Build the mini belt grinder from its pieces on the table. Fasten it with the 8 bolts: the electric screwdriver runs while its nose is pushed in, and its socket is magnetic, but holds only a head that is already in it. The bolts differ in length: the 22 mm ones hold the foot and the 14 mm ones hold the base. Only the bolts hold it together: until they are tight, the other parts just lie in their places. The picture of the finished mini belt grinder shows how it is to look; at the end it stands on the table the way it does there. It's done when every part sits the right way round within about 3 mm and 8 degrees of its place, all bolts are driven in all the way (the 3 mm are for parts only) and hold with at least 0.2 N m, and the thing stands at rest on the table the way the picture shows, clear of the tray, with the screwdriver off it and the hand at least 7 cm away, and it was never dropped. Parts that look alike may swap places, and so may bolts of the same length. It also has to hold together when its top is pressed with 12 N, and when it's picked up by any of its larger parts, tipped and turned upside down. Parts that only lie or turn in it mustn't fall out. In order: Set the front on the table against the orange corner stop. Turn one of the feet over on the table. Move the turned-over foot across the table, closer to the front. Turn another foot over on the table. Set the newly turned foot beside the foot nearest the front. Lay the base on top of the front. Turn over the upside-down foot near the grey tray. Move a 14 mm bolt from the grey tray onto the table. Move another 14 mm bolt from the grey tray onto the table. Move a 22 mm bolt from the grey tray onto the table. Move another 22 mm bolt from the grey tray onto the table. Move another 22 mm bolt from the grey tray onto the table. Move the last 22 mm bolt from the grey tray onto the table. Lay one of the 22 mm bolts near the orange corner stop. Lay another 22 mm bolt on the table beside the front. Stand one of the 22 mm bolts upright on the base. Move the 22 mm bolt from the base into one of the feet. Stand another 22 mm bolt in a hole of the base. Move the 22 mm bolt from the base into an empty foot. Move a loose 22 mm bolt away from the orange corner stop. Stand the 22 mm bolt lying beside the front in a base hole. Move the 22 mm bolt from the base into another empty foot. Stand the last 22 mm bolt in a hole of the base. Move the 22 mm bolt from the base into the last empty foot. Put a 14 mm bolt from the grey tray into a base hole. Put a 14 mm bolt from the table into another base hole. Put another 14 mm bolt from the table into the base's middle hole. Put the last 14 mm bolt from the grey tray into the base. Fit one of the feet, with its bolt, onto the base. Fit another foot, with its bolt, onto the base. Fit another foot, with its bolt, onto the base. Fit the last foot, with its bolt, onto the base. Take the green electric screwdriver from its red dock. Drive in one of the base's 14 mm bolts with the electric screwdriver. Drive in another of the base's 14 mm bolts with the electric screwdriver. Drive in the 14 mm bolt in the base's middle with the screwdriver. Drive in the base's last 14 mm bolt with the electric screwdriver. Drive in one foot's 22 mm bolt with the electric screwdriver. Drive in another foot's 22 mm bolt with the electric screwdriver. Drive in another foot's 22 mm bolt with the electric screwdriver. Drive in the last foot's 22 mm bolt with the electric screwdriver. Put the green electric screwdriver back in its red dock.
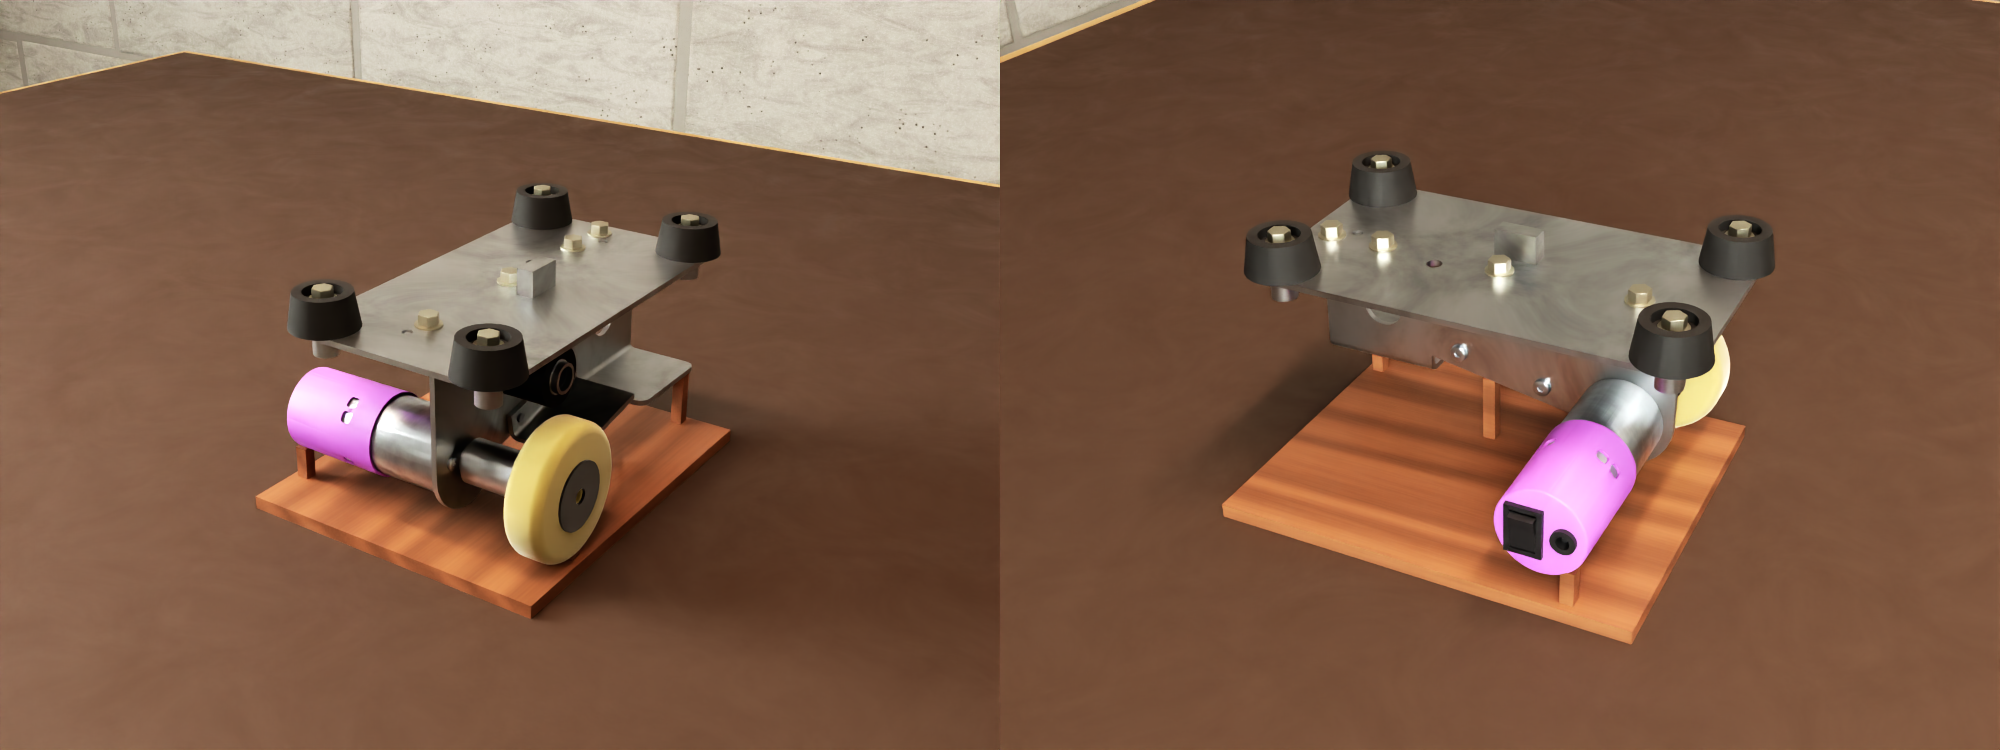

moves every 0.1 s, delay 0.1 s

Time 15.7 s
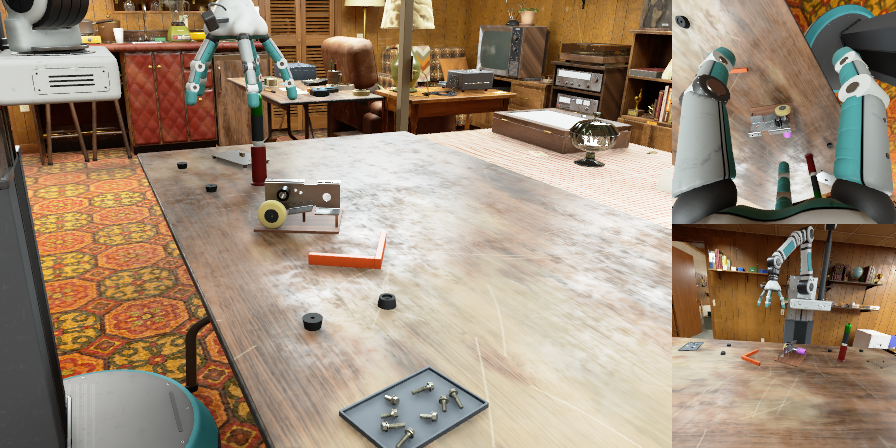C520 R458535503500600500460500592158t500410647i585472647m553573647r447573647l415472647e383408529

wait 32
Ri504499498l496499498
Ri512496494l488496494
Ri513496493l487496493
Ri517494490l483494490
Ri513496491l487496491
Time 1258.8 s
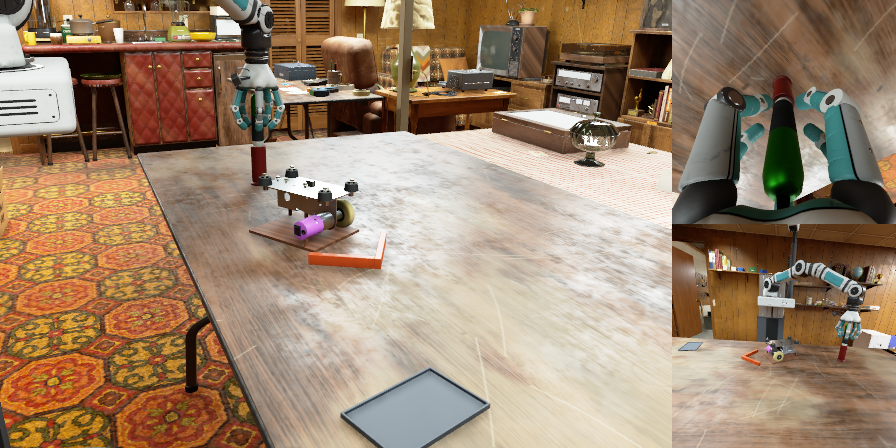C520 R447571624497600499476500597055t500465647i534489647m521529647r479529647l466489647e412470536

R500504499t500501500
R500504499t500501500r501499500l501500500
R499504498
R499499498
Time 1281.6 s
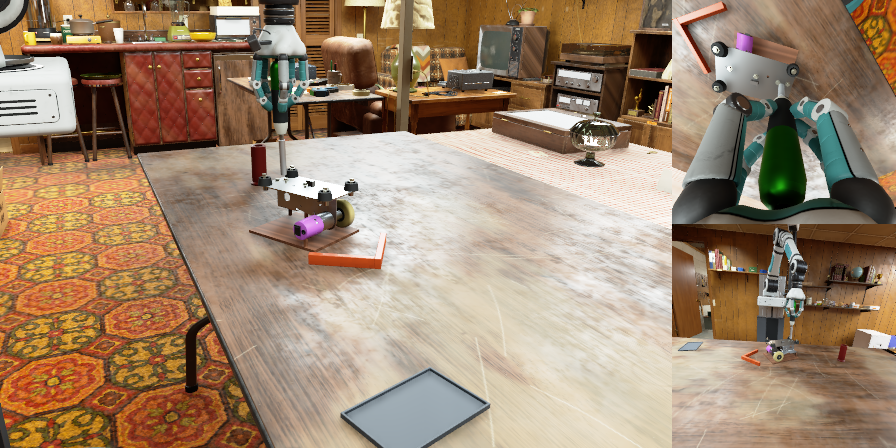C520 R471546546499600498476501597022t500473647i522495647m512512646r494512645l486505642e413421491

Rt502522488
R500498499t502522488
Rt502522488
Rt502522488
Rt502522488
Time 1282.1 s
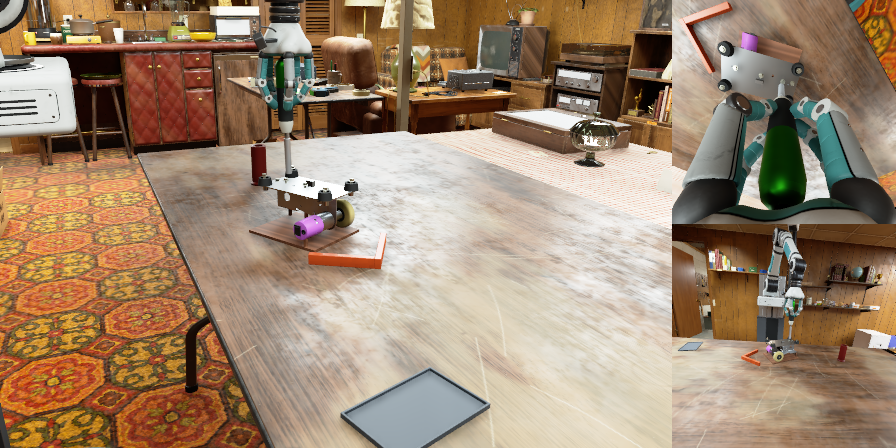C520 R474545545499600498476501597022t500473647i522495647m511512646r494512645l485505642e414421491

Rt502523488
Rt502523488
Rt502522488
Rt502522488
Rt502523488
Rt502523488
R499500498t502523488
R498504497499500502500t502522488
R498505496498500503500t502522488
R500504498t502523488m494492495
R500502499t502523488
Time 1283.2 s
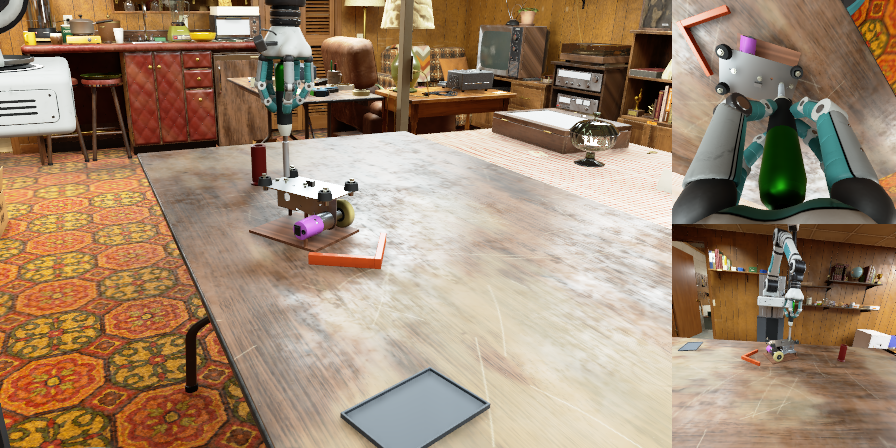C520 R473547545496600497476502597022t500473647i522495647m511512646r494512645l485505642e415422492

R499501499t502523488
Rt502522488
Rt502522488
Rt502523488
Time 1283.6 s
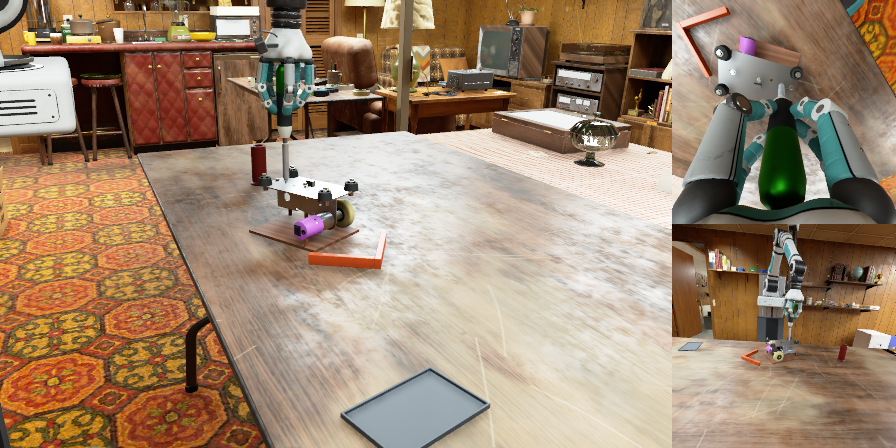C520 R473547545496600496476503597022t500473647i522495647m511512646r494512645l485505642e416423493

Rt502523488
Rt502523488
Rt502522488
R499502499t502522488
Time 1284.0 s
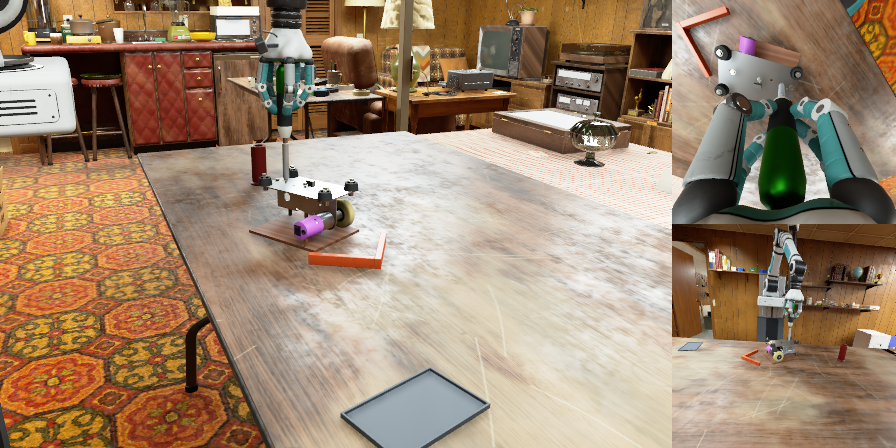C520 R473547545496600496476503597022t500473647i522495647m511512646r494512645l485505642e416423493

R499504499t502523488
Rt502523488
R500503498t502523488
R500504498t502522488
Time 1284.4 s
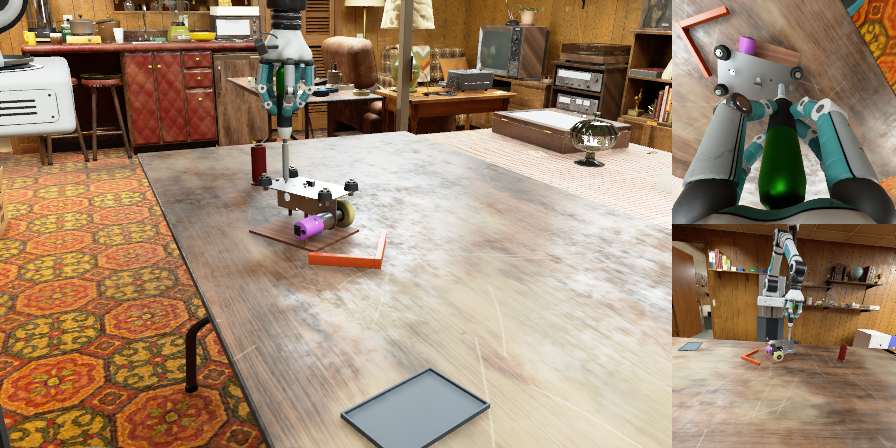C520 R473548545496600496476503597022t500473647i522495647m511512646r494512645l486505642e416423493

Rt502522488r497483493
R499503499t502522488
R499504499t502523488
Rt502523488l523502484
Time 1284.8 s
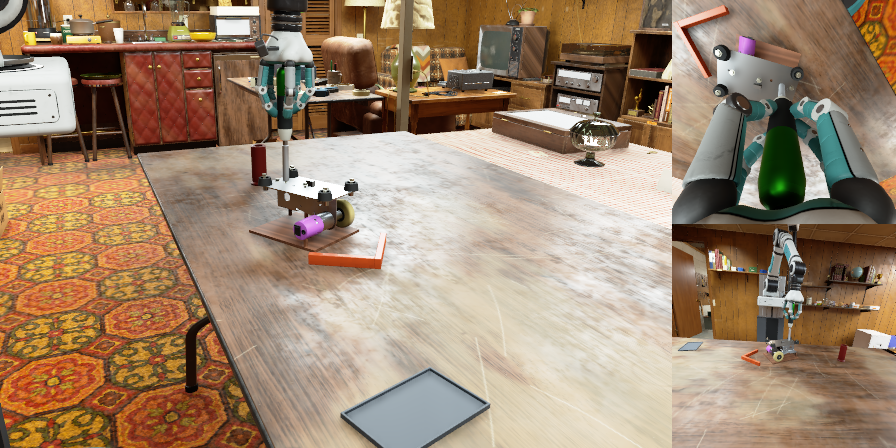C520 R473549545496600496476503597022t500473647i522495647m511512646r494512645l486505642e416423493

R499504498t502522488
Rt502522488
R499504498t502522488
Rt502522488
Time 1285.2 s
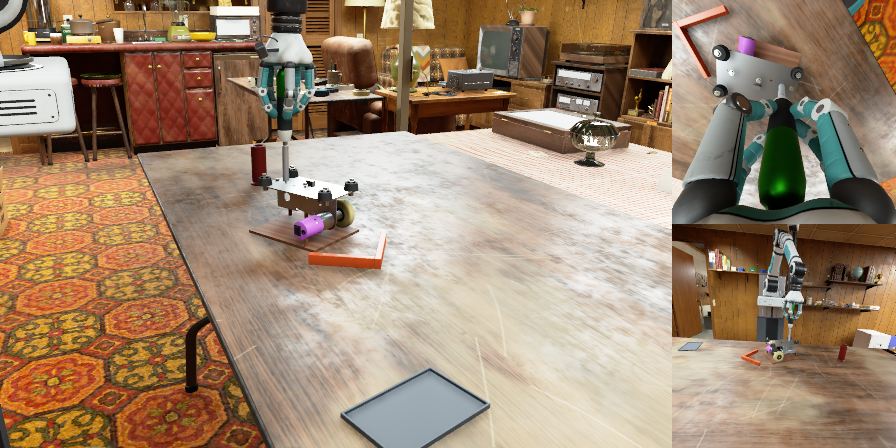C520 R473550545496600496476503597022t500473647i522495647m511512646r494512645l486505642e417424494

R499504499t502522488m495491494
R499505499t502522488
Rt502522488
Rt502523488m495492495
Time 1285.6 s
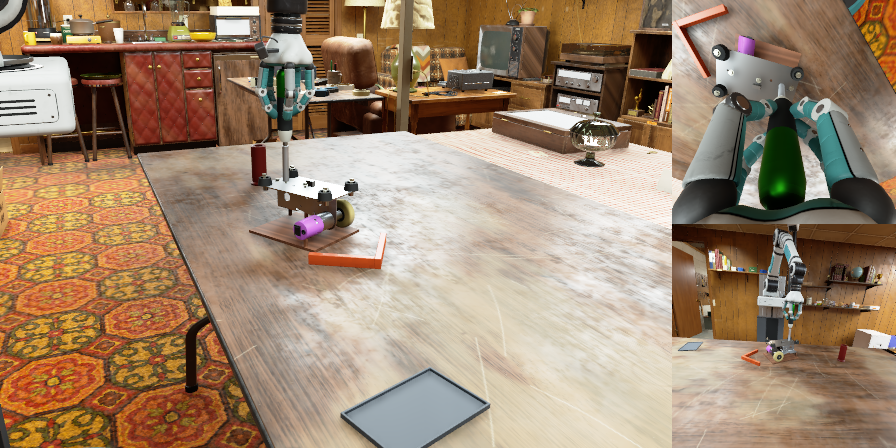C520 R473550545496600496476503597022t500473647i522495647m511512646r494512645l486505642e417424494

Rt502523488
Rt502522488
R499505498t502522488
Rt502522488
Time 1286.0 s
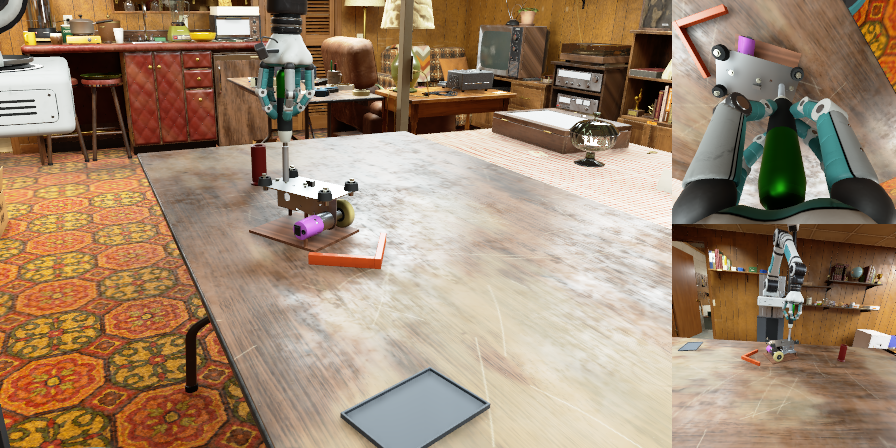C520 R473550545496600496476503597022t500473647i522495647m511512646r494512645l486505642e417424494

Rt502522488
Rt502522489
Rt502522489
Rt502522489
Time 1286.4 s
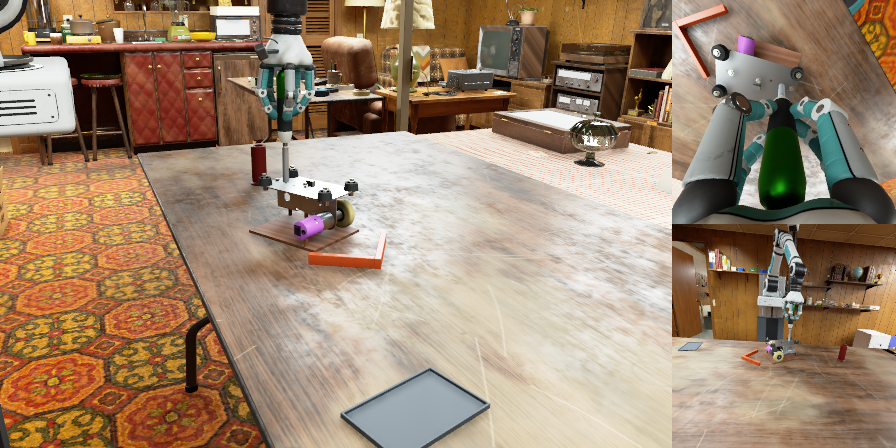C520 R473550545496600496476503597022t500473647i522495647m511512646r494512645l486505642e417424494

R499505498t502522488
Rt502523488
Rt502523488
Rt502522489
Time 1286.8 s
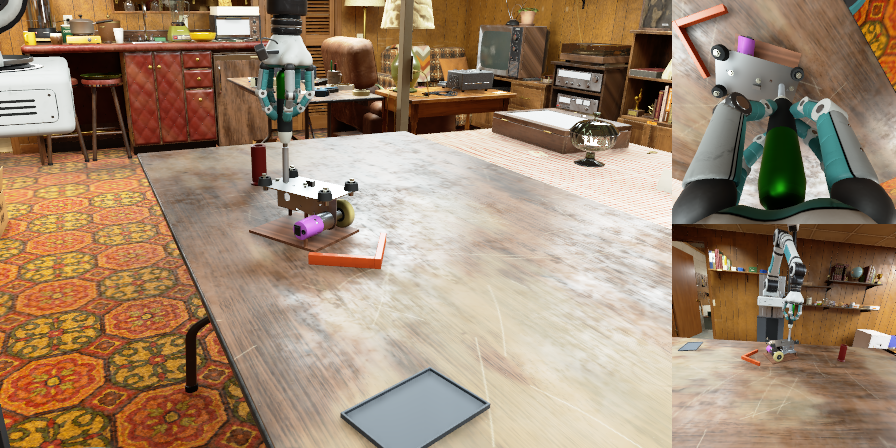C520 R473550545496600496476503597022t500473647i522495647m511512646r494512645l486505642e417424494

Rt502522489
R499505498t502522488
Rt502523488
Rt502523488
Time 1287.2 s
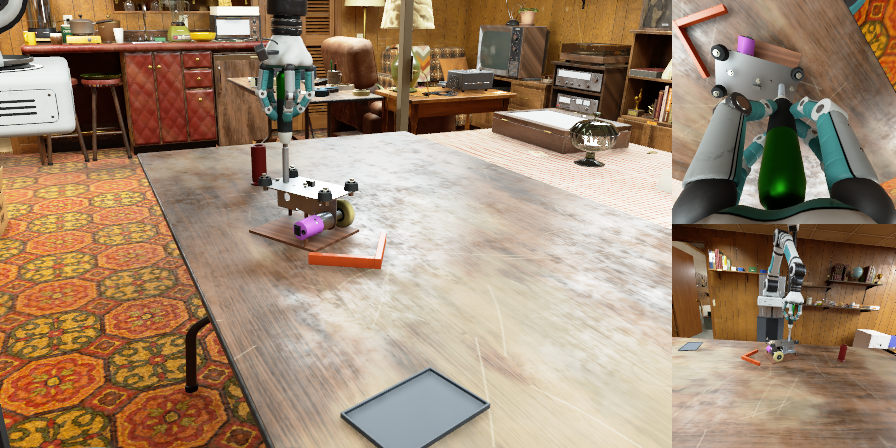C520 R473551545496600496476503597022t500473647i522495647m511512646r494512645l486505642e417424494

Rt502522489
Rt502522489
R499505498t502522488m494492495
Rt502522488m490493494r509481486l521500486
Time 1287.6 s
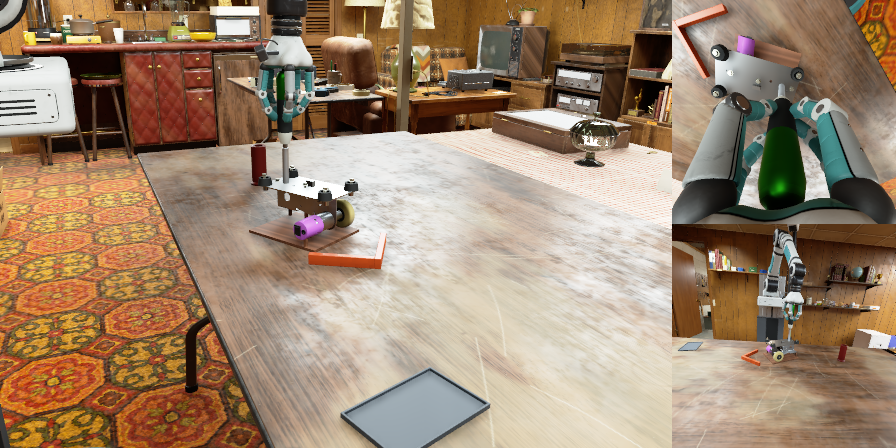C520 R473551545496600496476503597023t500473647i521492647m513511646r495513645l486507641e417424494

Rt502522489i475509485m489496495r506480487l518494489
Rt502523488i478517485m488497495l513488495
R501504500t502523488i479518486l511488497
Rt501523488m489497495l514487495
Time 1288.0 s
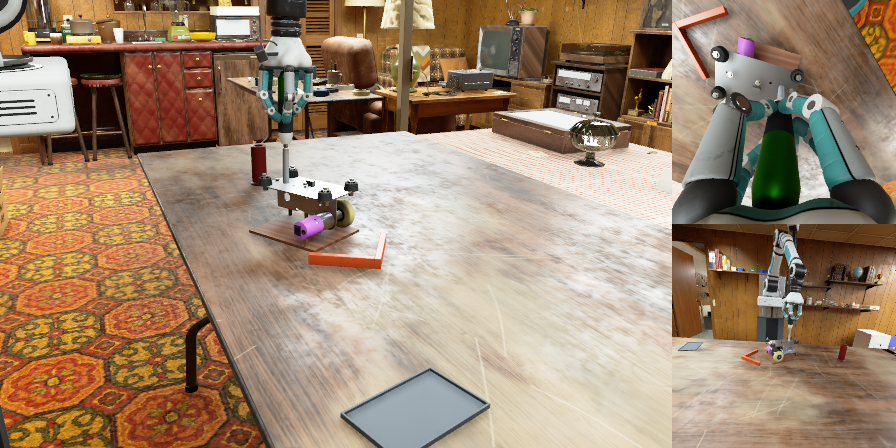C520 R473551545496600495476504597022t500473647i515482645m513509645r502514643l490512638e417424494

Rt501523488i479517486m489497495l515486494
Rt501523488i480518486m488497495
Rt501523488i480519486l516485493
Rt501523488i480520486l517484493
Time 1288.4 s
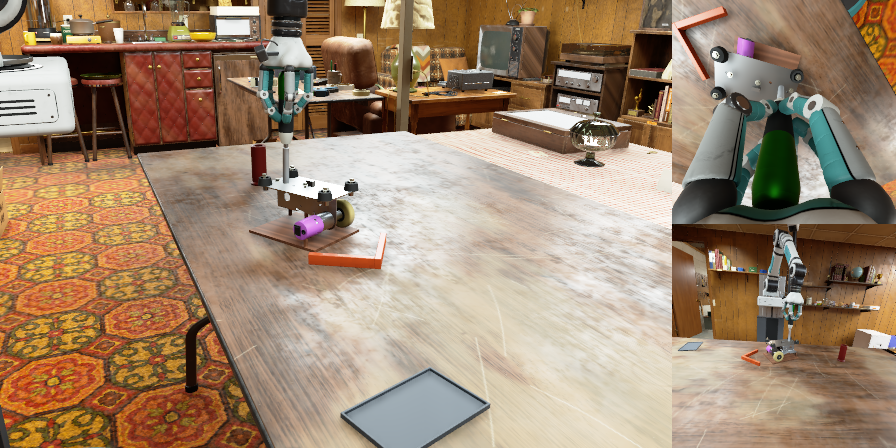C520 R473551545495600495476504597022t500473647i516483646m512509645r502514643l490511639e418425495

Rt501523488i480521486m487497495r502481489l517483493
Rt501523488i481521486l518482492
R500502499t501523488i481522486l518481492
R500499499t501523488i481523486m487497494l519481491
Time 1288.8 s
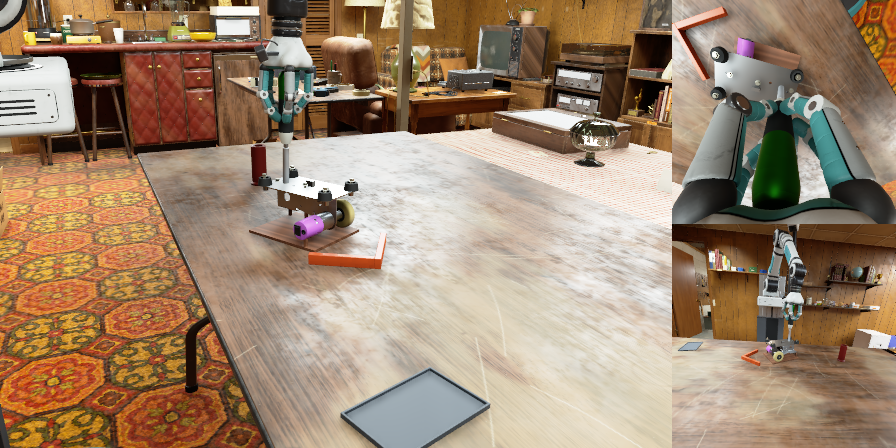C520 R473551545495600495476504597022t500473647i516484646m512509645r502514643l490511639e418425495

R501495499t501523488m487497494l520480491
R501491499t501523488i481523486m487497494l521479490
R501489499t501523488i482523486
R500485499t500522489i481522486m487487488l518479493
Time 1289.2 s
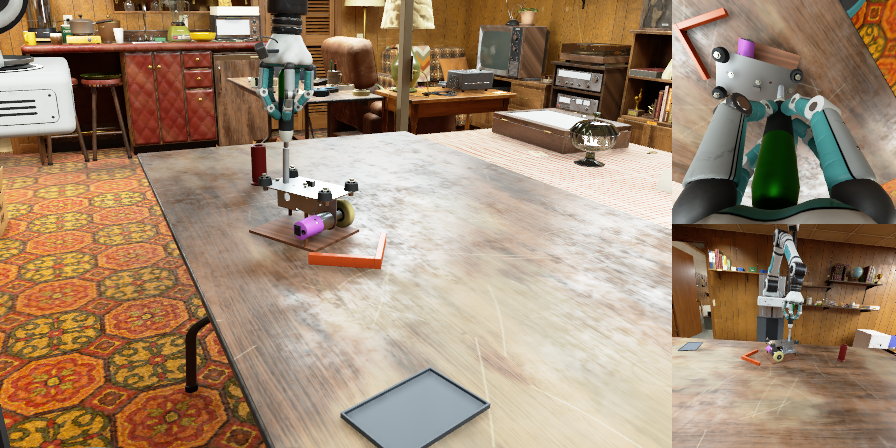C520 R473550545495600495476504597021t500473647i517487646m511510645r501514643l489511639e417424494

R500488499t501522488i481518487m487487487r501482491l521479491
R499494499501500499500i482514487l522480490
Ri484505490m487490489r505481488l522482489
Ri485504491m487491490
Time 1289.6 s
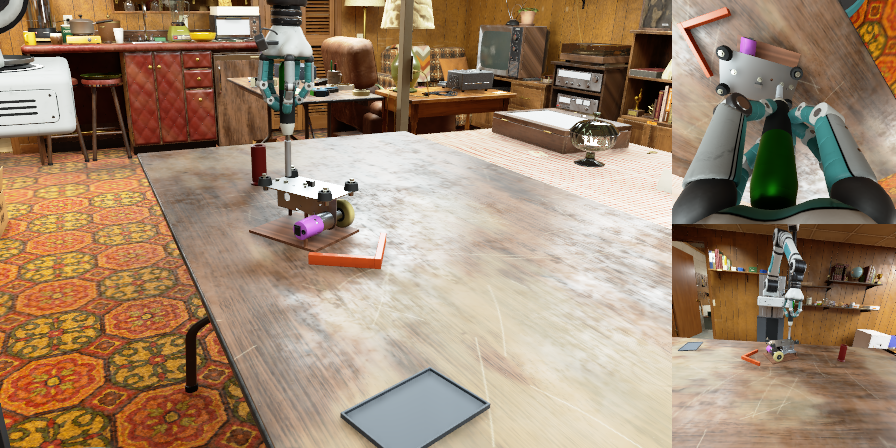C520 R473546545496600496476503597020t500472647i516499645m509509644r499513643l487509640e415422492

Rl523484488
Ri485504492m489489489l522485489
R503498496i485503492l522486489
R508497494i485502492
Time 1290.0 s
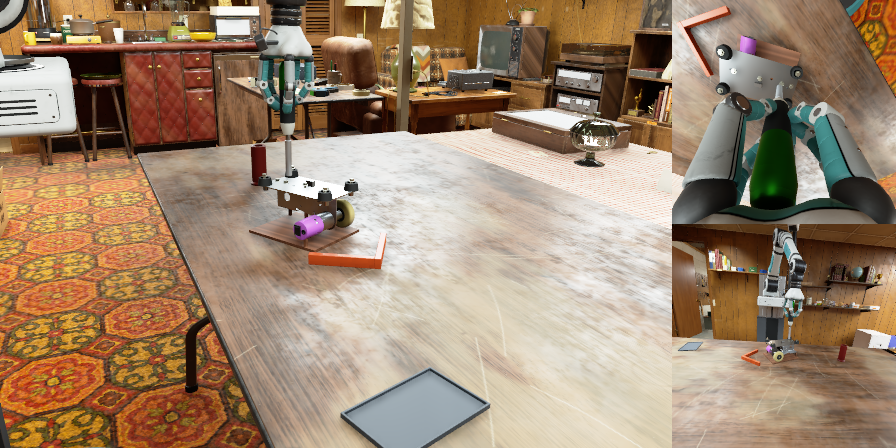C520 R473546545496600497476502597020t500472647i517498645m510508644r499513643l487509640e415422492

R515496490m488491491r505482489l523486488
R520495487t500524487i486501493m488492491l523487487
R520496486m488489489l522488488
R516497489500500500500i486501493
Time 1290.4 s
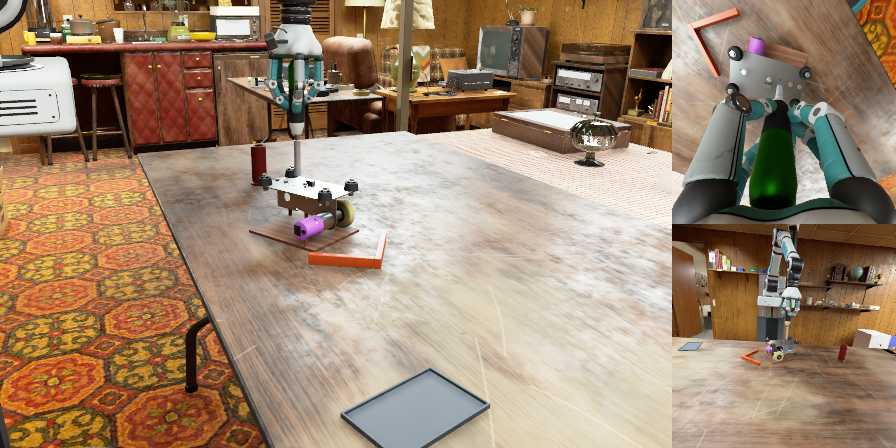C520 R479545542496600497476502597020t500472647i517497646m510508643r499512643l487509640e418423491

R510498493i486500493l522489487
R504498496m488492491l523489487
Ri486499494l523490487
Rm488490489l522491487
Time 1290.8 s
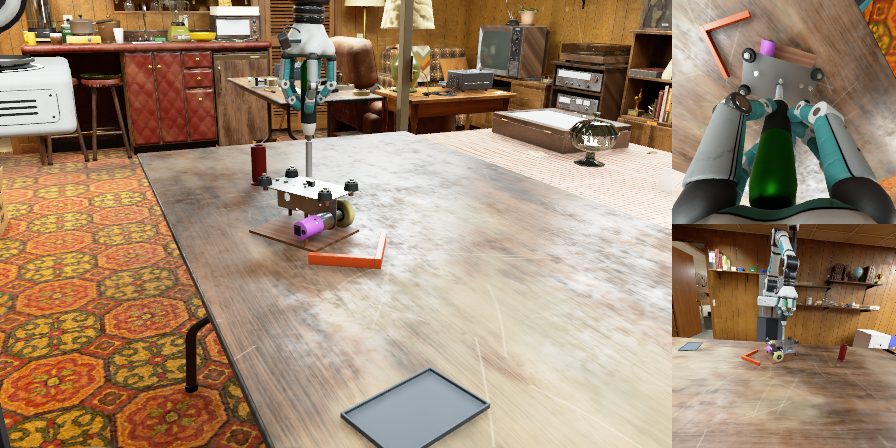C520 R484545539496600497476502597020t500472647i517496646m510508643r499512643l488509640e420424490

hold
hold
Ri486498494m489492492l523492487
Rt499525487
Rt499525487i486498493m489493492
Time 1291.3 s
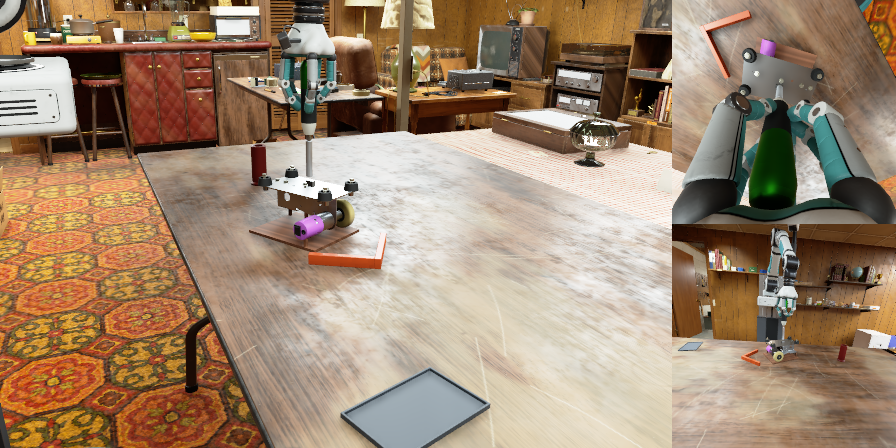C520 R484545539496600497476502597020t500472647i517496646m510508643r500512643l488509639e420424490

Rt499524487m488490489l522493487
Rt499524487
Rt499524487m489492492l522494486
Rt499524487i485497493
Rt499524487
Rt499524487
Rt499524487i486498493m488490489l521495487
Rt499524487
Rt499524487i485497493m489492492
R498498498t499524487
R496499496t499524487l521496486
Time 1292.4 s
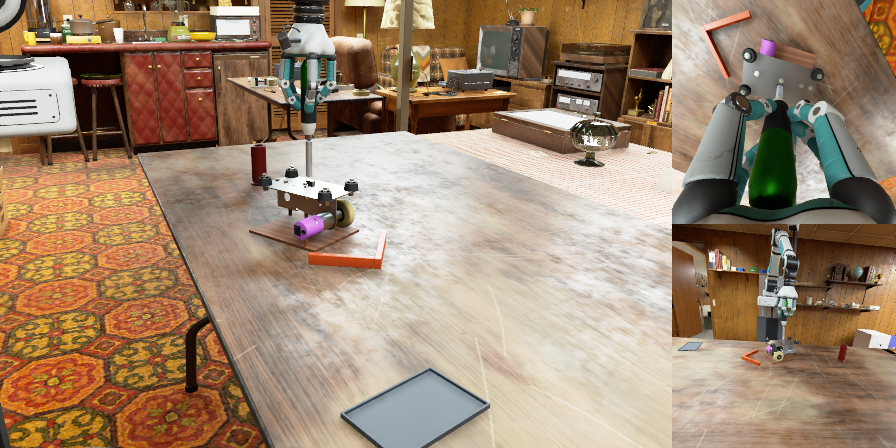C520 R484545539496600497476502597020t500472647i517496646m510507643r500512643l488509639e420424490

R494501494499500500500t499524488
R495504495t499524488i486497494
R497505497t499524488m488493492
R499503498t499524488l520496487
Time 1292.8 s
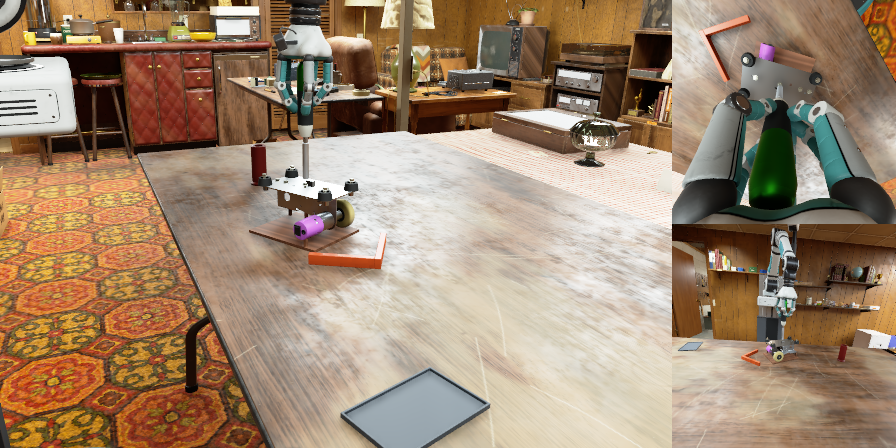C520 R483546537496600496476503597020t500472648i517496646m510508643r500513643l488510639e419423490

R500501498t499524487
R500500499t499524487m488490489l520497487
R500500499t499524488
Rt499524488m489492492
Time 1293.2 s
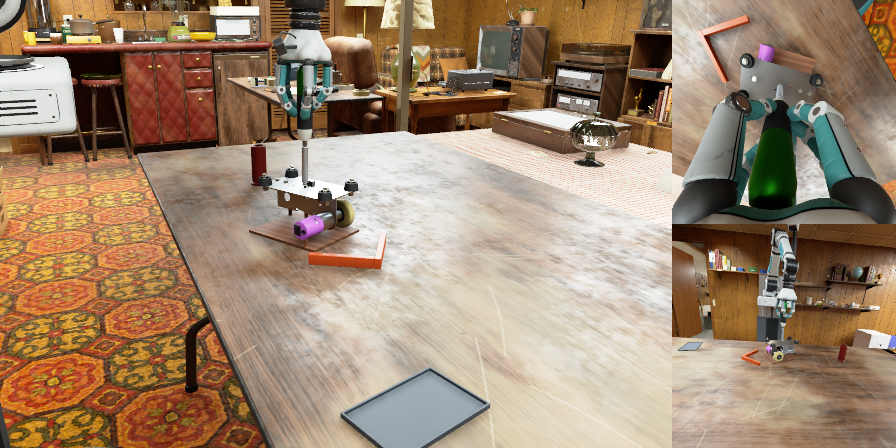C520 R482548537496600496476503597020t500472647i517496646m510508643r500513643l488510639e420424490

Rt499524487i485496493
Rt499524487
Rt499524487l520498487
Rt499524488
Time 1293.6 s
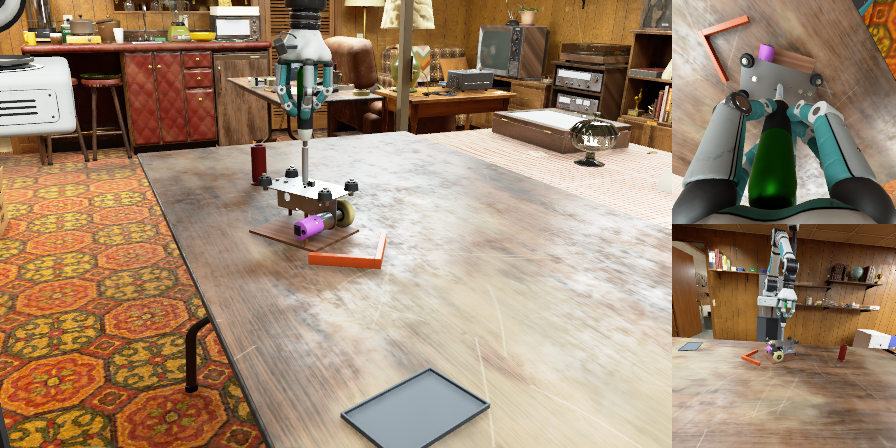C520 R483548537496600495476503597020t500472647i517495646m511507643r500513643l488510639e420424490

R499501499t499524488
R499503499t499524488m488493492
R499504498t499524488i486496494
Rt499524488l519498487
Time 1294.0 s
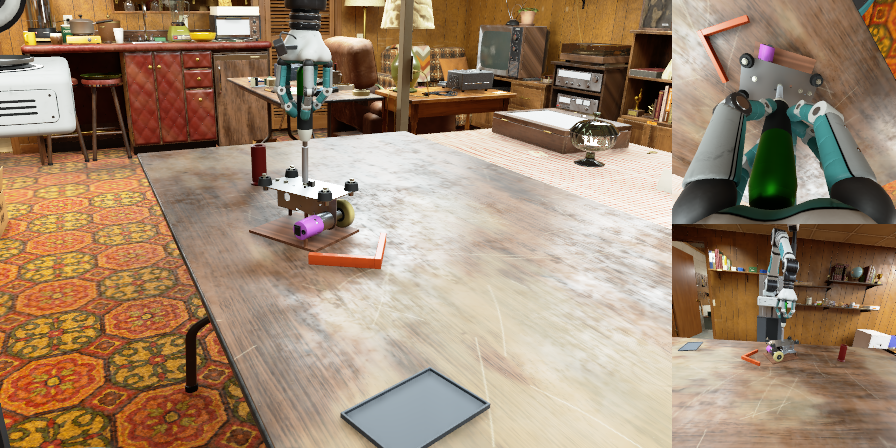C520 R482548537496600495476503597020t500472647i517495646m511508643r500513643l488510639e420424491

R499503498t499524488
R499504499t499523488m488490490l519498488
Rt499523488
R499504500t499523488
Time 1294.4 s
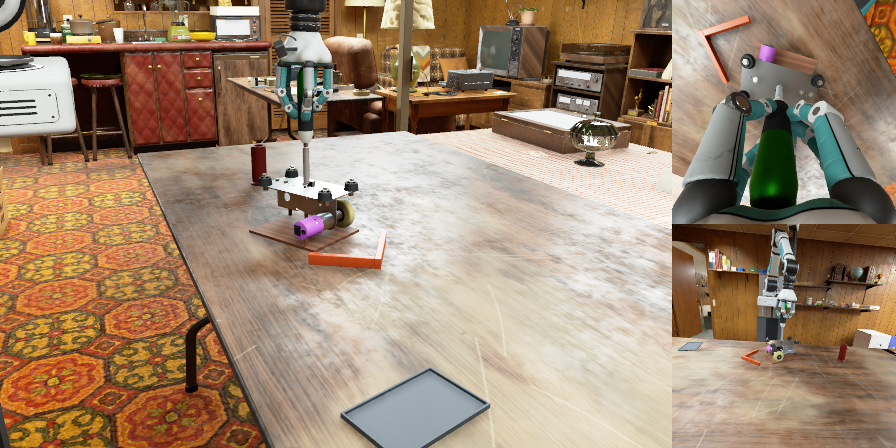C520 R483549537496600495476504597020t500472647i517495646m511507643r500512643l488510639e420424491

Rt498524488i485496493m489492492
R499502498t498524488
R499503498t498524488
R499504499t498524488
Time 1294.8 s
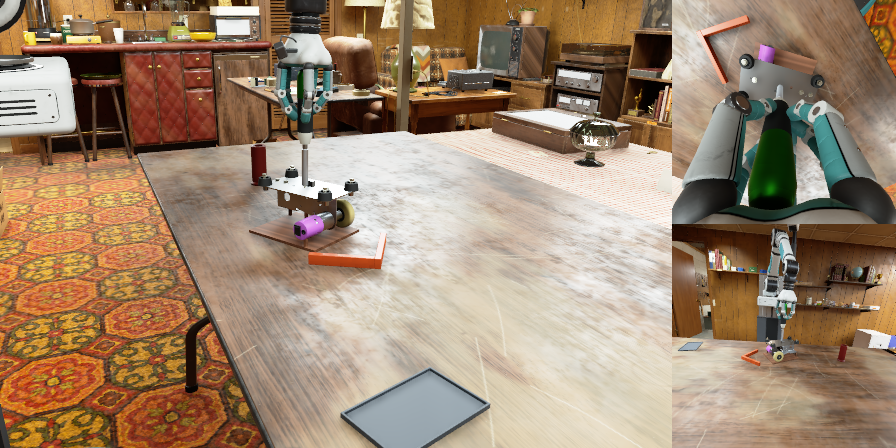C520 R483549537496600495476504597020t500472647i517495646m511507643r501512643l489510639e421425491

R499504499t498524488
Rt498524488m488493492
R499504499t498524488i486497494l518499488
Rt498523488
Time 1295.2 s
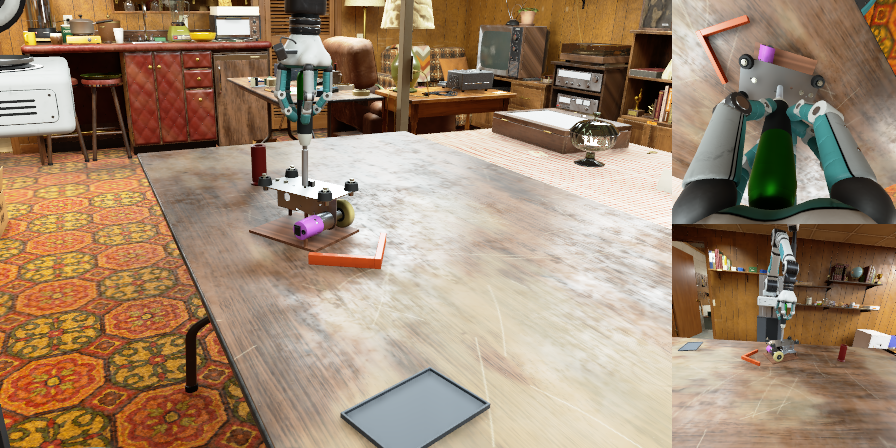C520 R482550537496600495476504597020t500472647i517495646m511507643r501512643l489510639e421425491

R499504499t498523488
Rt498523488
R499504499t498523488
R500505499t498523488m487494492
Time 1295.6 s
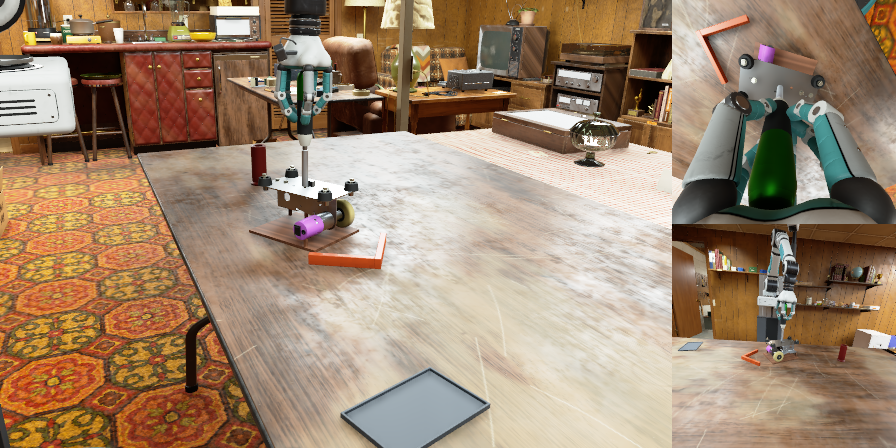C520 R482550537496600495476504597020t500472647i517495646m511507643r501512643l489510639e421425492

Rt498523488
Rt498523488
Rt498523488m487490490
Rt498523488
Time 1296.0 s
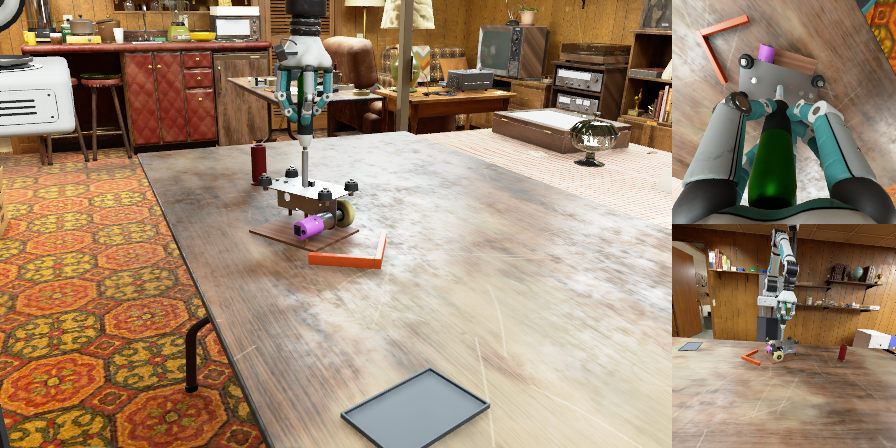C520 R483551537496600495476504597020t500472647i517495646m511507643r501512643l489510639e421425492

R499504498t498523488m489491492
R499505498t498523488m489492492
Rt498523488
Rt498523488
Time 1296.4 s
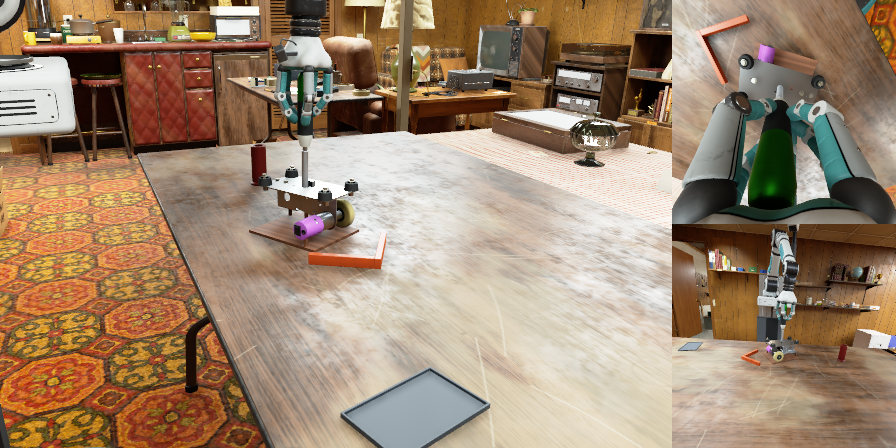C520 R483551537496600495476504597020t500472647i517495646m511507643r501512643l489510639e421425492

R499504499t498523488
Rt498523488
R499505499t498523488
Rt498523488m488493492
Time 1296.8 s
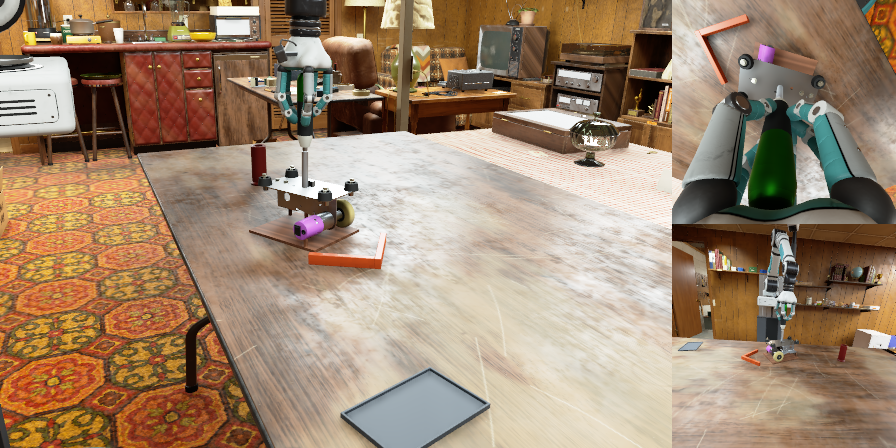C520 R483551537496600495476504597020t500472647i517495646m511507643r501512643l489510639e421425492

Rt498523488
Rt498523488
Rt498523488i487504493m486493490l513487496
Rt498522489i490511494m486496493r498482492
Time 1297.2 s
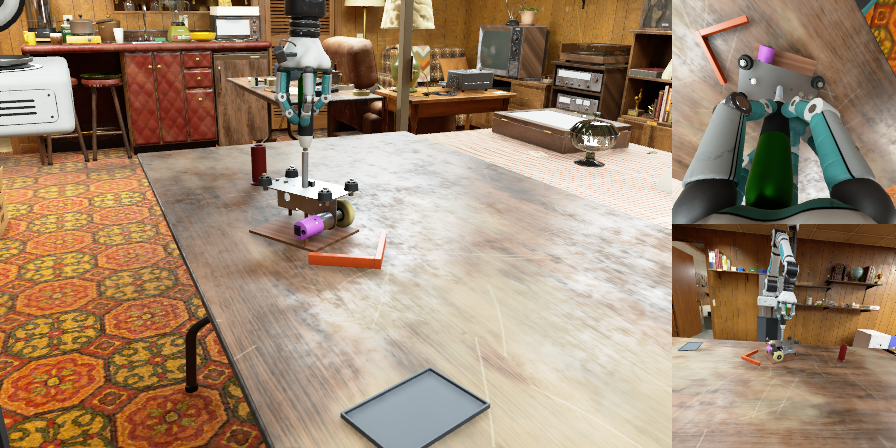C520 R482551537496600494475504597020t500473647i514486646m512502641r506513641l493513636e421426492

R501505499t498522489i491511494
Rt498522488l514487495
Rt498522488
Rt498522489i492508495l514486495
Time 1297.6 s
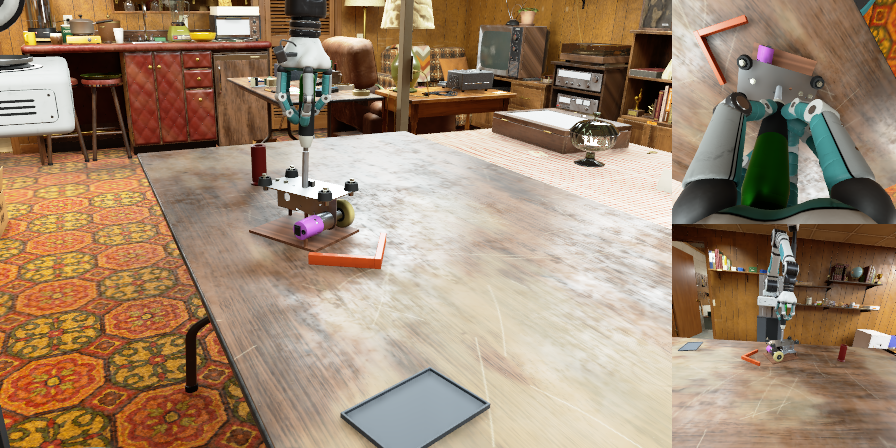C520 R482551537495600495476504597018t500473647i514489646m511502640r504512641l491512638e422426492

R500504499t498522489
Rt498522488i492509495
Rt498522488l515486494
Rt498522488i492509495
